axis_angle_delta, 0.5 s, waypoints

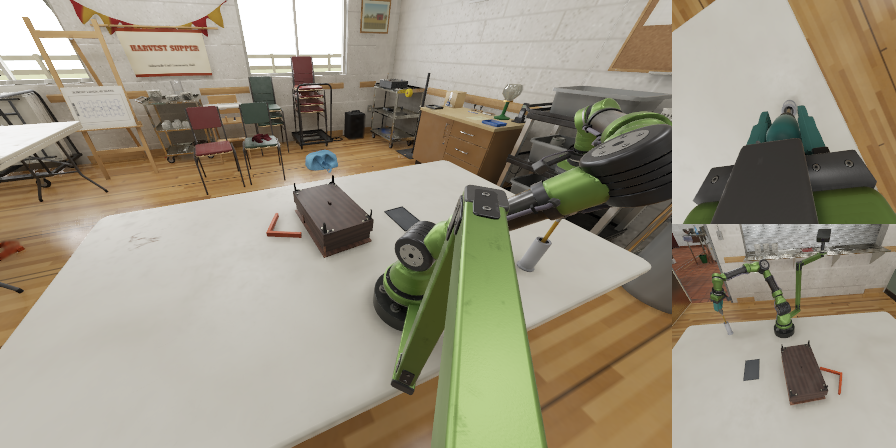R -339 -305 248, -34 -18 -93, -45 89 -1, 39. Camera 16 421 561, 33 -73 -60, -91 -41 0

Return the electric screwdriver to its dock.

position: 0.0 0.1 -6.0; gripper: 0.0
